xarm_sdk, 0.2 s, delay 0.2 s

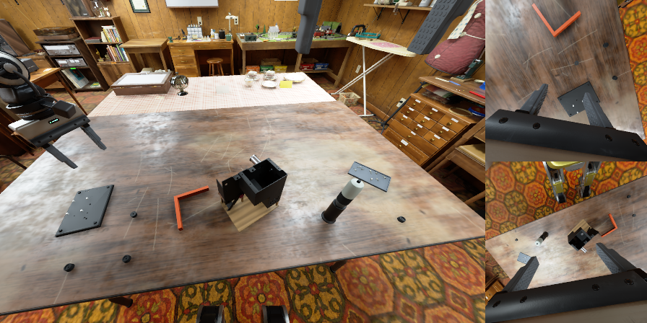R 319 -122 521, 0 0 -100, 0 100 0, 110. L 440 422 250, -2 -11 -99, -89 46 -3, 68. Base. Head 0 46. Camera 121 0 551, 70 0 -72, 0 -100 0
right.set_servo_cartesian([319.2, -121.7, 521.0, 179.8, 0.0, -179.7])
right.set_gripper_position(850)
left.set_servo_cartesian([439.5, 421.8, 250.3, -178.0, -6.1, -117.6])
left.set_gripper_position(522)
base.move(0.0, 0.0, 0.0)
head.move(0.0, 45.9)

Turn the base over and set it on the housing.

right.set_servo_cartesian([319.2, -121.7, 520.9, 179.8, 0.0, -179.7])
left.set_servo_cartesian([431.5, 497.4, 180.7, -182.8, -5.1, -98.9])
base.move(-0.1, 0.0, 0.0)
